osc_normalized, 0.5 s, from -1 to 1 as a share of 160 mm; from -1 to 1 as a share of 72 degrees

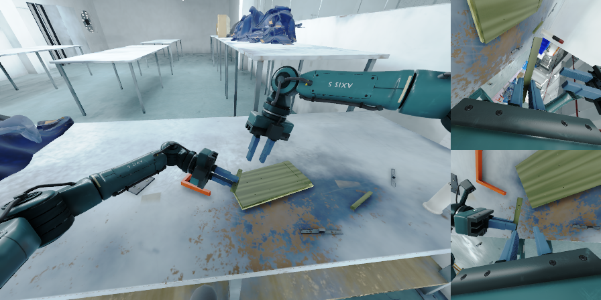R 494 -137 975, -12 29 -95, 5 -95 -30, 31. L 474 -69 905, -39 -88 -27, 15 -35 92, 11. Base. Camera 117 -9 1271, 82 -8 -57, -10 -99 0

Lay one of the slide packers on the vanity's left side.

[0.097, 0.096, -0.224, -0.020, 0.103, -0.314, 0.44, 0.004, -0.055, 0.011, -0.025, -0.005, -0.021, 0.99, 0.000, 0.000, 0.000]
